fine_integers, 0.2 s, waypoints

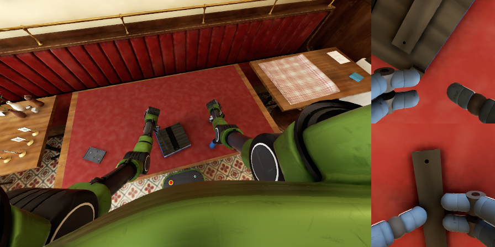R 514 -383 764, 0 0 -100, 57 82 0, 14, tips 0 -15 128, 12 16 130, -12 16 130. L 506 146 824, 0 -1 -100, -64 77 -1, 26, tips 0 22 130, 12 -21 130, -12 -21 130. Base. Camera 95 -15 1737, 43 -10 -90, -23 -97 0
51377,-38346,76405,9292,29959,-32,1394,0,-1483,12796,1151,1618,13033,-1152,1623,13020,50580,14645,82382,-10748,29509,-168,2575,0,2201,12960,1152,-2103,13030,-1152,-2065,13004,0,0,0

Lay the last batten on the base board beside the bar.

51393,-38372,76783,9322,30042,110,0,0,-1083,12596,1151,1226,12926,-1152,1223,12916,50584,14652,82379,-10629,29586,-156,2585,0,2190,12899,1151,-2020,13015,-1151,-2019,13023,-9,5,1
